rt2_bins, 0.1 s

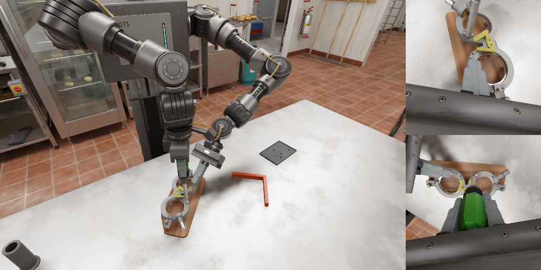R 575 -11 192, 1 0 -100, 94 -34 1, 33. L 526 42 65, 38 -67 -64, -87 -50 0, 0. Base. Camera 1018 -119 642, -75 29 -59, 38 93 -2

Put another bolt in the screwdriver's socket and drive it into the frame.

0 128 128 127 128 128 128 252 128 129 126 128 128 128 254 128 128 128
